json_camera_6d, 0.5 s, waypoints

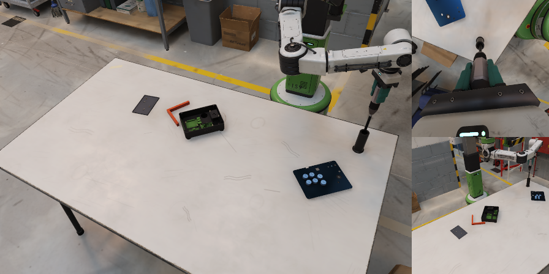R 649 -154 1208, 10 68 73, -11 -72 69, 33. Base. Camera 1897, -9 -68 -73
{"arm": {"position": [0.649, -0.154, 1.208], "rotation": [-0.989, 0.146, -0.004, -0.109, -0.717, 0.688], "gripper": 0.033}, "base": [0.000, 0.000, 0.000]}

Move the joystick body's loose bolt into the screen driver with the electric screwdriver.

{"arm": {"position": [0.565, -0.176, 1.185], "rotation": [-0.857, 0.430, -0.286, -0.506, -0.593, 0.626], "gripper": 0.000}, "base": [0.000, 0.000, 0.000]}
